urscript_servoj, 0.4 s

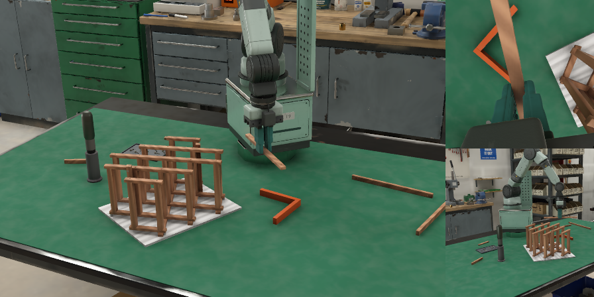R joints -53 33 20 119 -20 32 -5, 149 359 187, 0 1 -100, 100 3 0, 13. Camera 739 1894 896, -27 -88 -40, -95 31 -3
servoj([-0.9233, 0.5738, 0.3451, 2.0714, -0.3561, 0.5540, -0.0797])
rq_move(220)

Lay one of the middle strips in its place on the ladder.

servoj([-0.7153, 0.5418, 0.3224, 2.0397, -0.2986, 0.6072, -0.1772])
rq_move(255)
